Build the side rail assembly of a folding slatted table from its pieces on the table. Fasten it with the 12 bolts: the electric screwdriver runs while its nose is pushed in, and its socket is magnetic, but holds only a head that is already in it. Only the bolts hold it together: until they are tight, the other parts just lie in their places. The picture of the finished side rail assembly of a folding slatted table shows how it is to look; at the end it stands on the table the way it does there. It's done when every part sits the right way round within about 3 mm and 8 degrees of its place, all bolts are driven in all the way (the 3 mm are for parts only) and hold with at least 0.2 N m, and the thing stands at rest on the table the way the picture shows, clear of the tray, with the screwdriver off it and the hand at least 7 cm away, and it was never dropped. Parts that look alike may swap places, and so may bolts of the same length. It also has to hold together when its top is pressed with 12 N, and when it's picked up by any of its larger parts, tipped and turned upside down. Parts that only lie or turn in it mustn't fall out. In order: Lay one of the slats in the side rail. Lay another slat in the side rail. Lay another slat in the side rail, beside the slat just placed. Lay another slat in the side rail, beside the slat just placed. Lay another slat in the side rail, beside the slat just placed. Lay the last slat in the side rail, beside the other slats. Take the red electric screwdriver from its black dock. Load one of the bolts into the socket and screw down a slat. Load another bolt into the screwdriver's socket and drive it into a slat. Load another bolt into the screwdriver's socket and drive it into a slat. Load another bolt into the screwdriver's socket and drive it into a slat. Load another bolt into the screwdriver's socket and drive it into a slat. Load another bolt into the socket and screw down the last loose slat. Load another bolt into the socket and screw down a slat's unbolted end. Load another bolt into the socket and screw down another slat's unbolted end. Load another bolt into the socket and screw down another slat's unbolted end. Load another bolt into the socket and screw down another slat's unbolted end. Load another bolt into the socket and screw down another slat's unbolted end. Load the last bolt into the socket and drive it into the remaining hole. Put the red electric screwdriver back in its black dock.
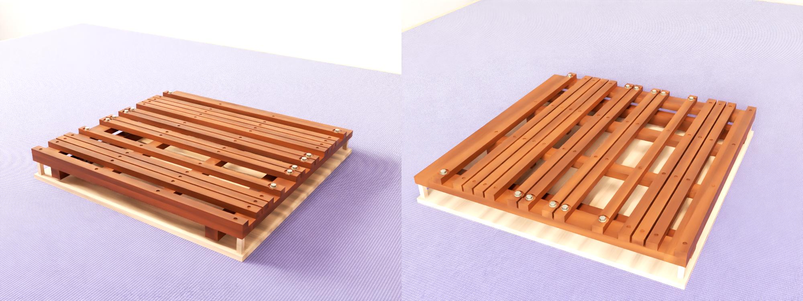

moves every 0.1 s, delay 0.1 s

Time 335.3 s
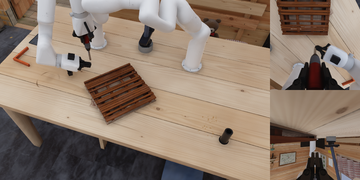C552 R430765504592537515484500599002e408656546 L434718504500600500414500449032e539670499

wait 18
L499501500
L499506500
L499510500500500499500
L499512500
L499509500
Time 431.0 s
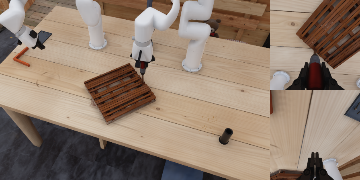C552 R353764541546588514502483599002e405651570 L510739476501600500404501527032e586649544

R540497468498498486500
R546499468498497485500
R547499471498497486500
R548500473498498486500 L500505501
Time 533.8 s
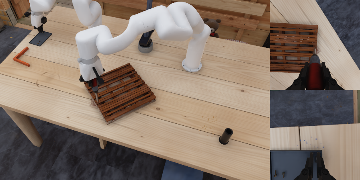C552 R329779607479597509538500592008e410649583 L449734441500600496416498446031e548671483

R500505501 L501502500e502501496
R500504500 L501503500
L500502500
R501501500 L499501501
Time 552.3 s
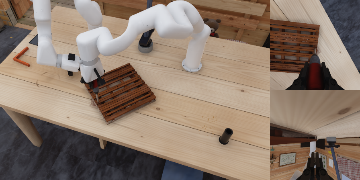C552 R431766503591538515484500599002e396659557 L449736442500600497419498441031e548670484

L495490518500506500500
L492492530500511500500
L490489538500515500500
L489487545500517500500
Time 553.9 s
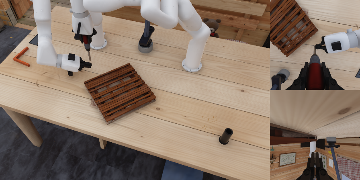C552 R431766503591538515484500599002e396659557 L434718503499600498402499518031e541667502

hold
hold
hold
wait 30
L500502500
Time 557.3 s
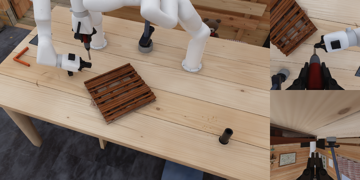C552 R431766503591538515484500599002e396659557 L434718504498600498402499518031e541667502

L501506499
L501510499
L501513499
L501512501
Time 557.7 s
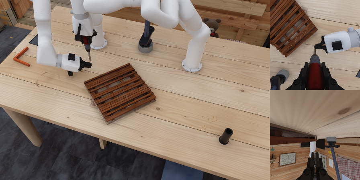C552 R431766503591538515484500599002e396659557 L434721504498600498402499518031e541667501

L501508500
L500503499
L500502500
L500503500
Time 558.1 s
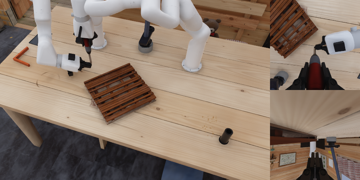C552 R431766503591538515484500599002e396659557 L434724504498600498402499518031e542666501

L499502500
L500502499
L500502500
hold
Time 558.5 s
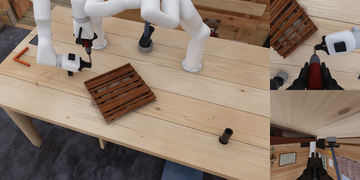C552 R431766503591538515484500599002e396659557 L434726504498600499402499518031e542667501

hold
hold
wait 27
R500500500500500500514
R500500500500500500506
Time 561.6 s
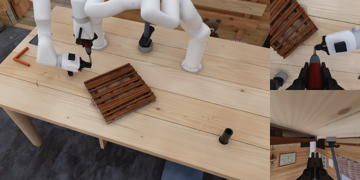C552 R431766503591538515484500599002e396659557 L434726504498600498402499518031e542667501

hold
hold
hold
hold
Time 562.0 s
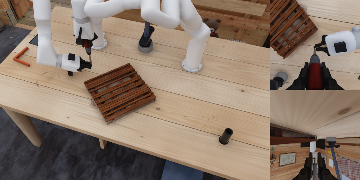C552 R431766503591538515484500599012e396659557 L434726504498600498402499518031e542667501

R498499500 L500496500
R493498499 L500490499
R485498499500500501500 L501486497
R478498502501500503500 L502488491
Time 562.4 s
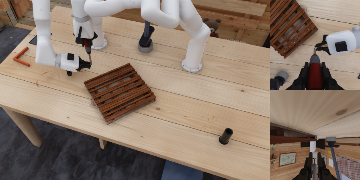C552 R429765503591538515484500599012e395659557 L434723503498600498402499518031e542667501

R468497506502501506497 L504494482
R458496510502501510500 L506502471
R451495512503501513500 L507507464
R447496514504502514500 L509508459
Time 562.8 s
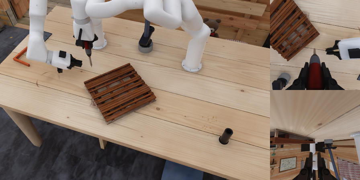C552 R414764506587548515486496599008e397657559 L436723494498600498402499518031e543666499

R446498516504502515500 L510507455
R446498518503502515500 L510508454
R447498519503503516500 L509510452
R447500521503504516500 L509509451
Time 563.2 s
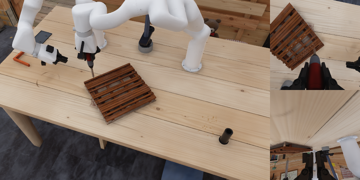C552 R390763513575565514492488599008e401654562 L440726475498600498402499518031e547666493

R449501522503503517500 L510509449e503509481
R453502524503503517500 L510508448
R454503526503504517500 L510509453
R458504528503504517500 L507506464
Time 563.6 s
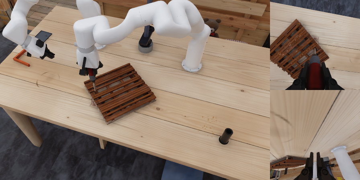C552 R369763523558581513501483599008e404652565 L445731453499600499402499518031e548669486

R460505529502504517500 L505504475
R463507528501504517500 L503502485
R465509532501505517500 L501500493
R469508532501505517500
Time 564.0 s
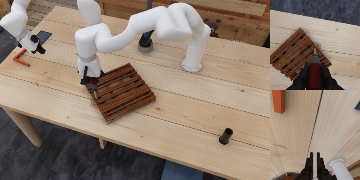C552 R351766536537592512512482598008e408650568 L447732443498600498402499518031e548672482

R470508534501505517500
R472510536500505517500
R475511535500505517500 L500498500
R478512538500505517500
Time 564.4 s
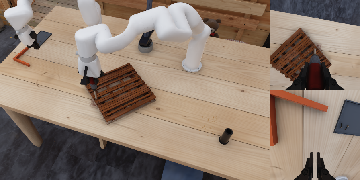C552 R338769551515598511523486596008e412648571 L447733444498600498402499518031e548672482

R480512540499505517500 L500499500
R483513541498505517500
R486512539498505516500
R490511532499504513500
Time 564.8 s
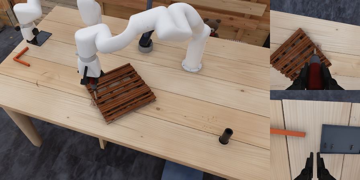C552 R330774568492599509534494594008e413648574 L447733443498600498402499518031e548672482

R494509524499503510500
R498506515499502506500
R499503507
R500502502500500502500
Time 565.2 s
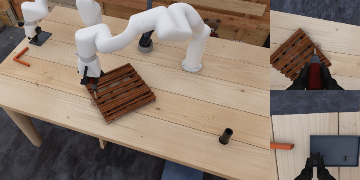C552 R327777577481598508537500593008e412648576 L447733443498600498402499518031e548672482

hold
R501500499500500500500
hold
hold
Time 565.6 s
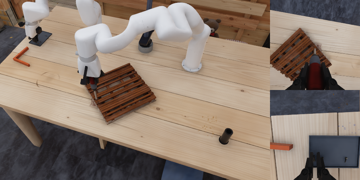C552 R327777577480598508538500593008e412648576 L447733443498600498402499518031e548672482

hold
hold
hold
hold
hold
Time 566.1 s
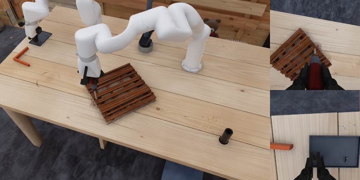C552 R327777577480598508538500593008e412648576 L447733443498600498402499518031e548672482

hold
hold
hold
hold
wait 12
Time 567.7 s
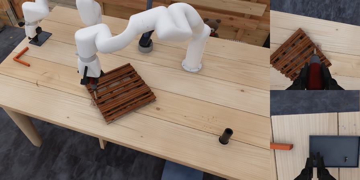C552 R327777577480598508538500593008e412648576 L447733443498600498402499518031e548672482

hold
hold
hold
hold
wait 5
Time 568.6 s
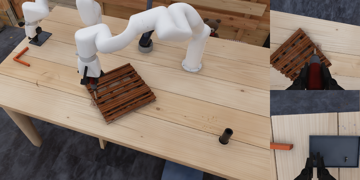C552 R327777577480598508538500593008e412648576 L447733443498600498402499518031e548672482

hold
hold
hold
hold
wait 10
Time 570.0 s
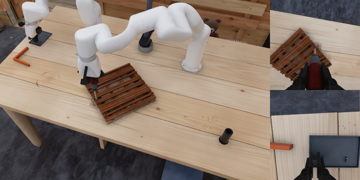C552 R327777577480598508538500593008e412648576 L447733443498600498402499518031e548672482

hold
hold
R500502500500499500500 L500500501
R500504500500497501500 L501502502
R501507499501496501500 L501504502499500501500
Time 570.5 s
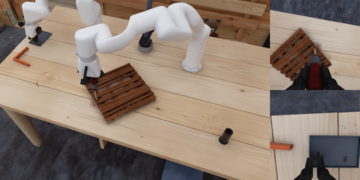C552 R327777577480598508537500593008e412648576 L447733444498600498402499518031e548672482

R501507499501497500500 L502504501
R500506498500498500500 L501503500
R499505501
L500501499
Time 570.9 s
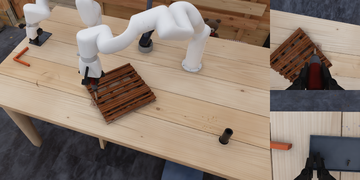C552 R328780577479597508533499594008e410649577 L447735444498600497402498518031e549670482

R500502500500500500492 L500502500
hold
L500501500
R500500500
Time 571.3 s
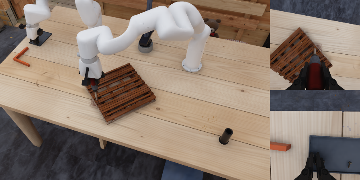C552 R328781577479597508533499594005e409649577 L447736444498600497402498518031e549671482

hold
hold
hold
hold
hold
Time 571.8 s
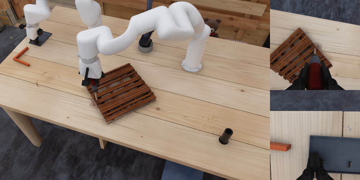C552 R328781577479597508533500594002e409649577 L447736444498600497402498518031e549671482

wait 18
L500500500
L500502500
L500503500
L500504499
L500503499
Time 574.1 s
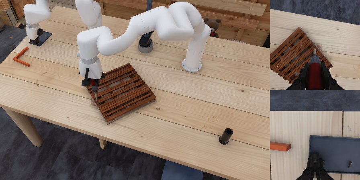C552 R328781577479597508533500594002e409649577 L447737444498600497402498518031e549671482

L501503500
L500504500
L500505500
L500506500
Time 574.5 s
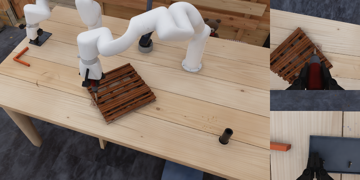C552 R328781577479597508533500594002e409649577 L447737444498600498402498518031e549671482

hold
hold
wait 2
Le498496507
L500506500
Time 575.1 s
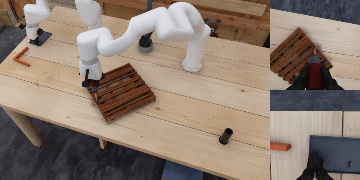C552 R328781577479597508533500594002e409649577 L447738444498600498402498518031e549671482

hold
R500498500
R500493500
R501487498 L501506500
